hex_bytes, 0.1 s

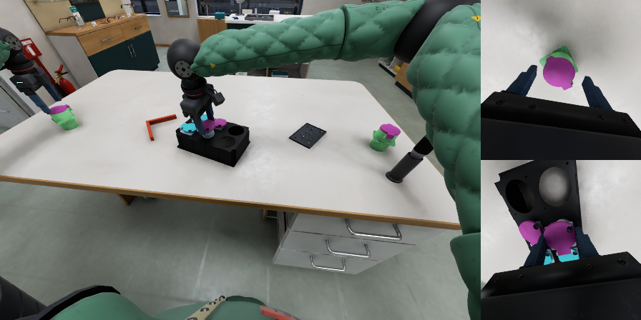R -112 343 495, 8 99 15, -40 17 -90, 51. L -756 354 656, 0 100 0, -26 0 97, 84. Base. Camera 464, 0 72 70, 100 0 0

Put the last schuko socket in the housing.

7FA80781A8008008009FD8008008008008008003BC800800800
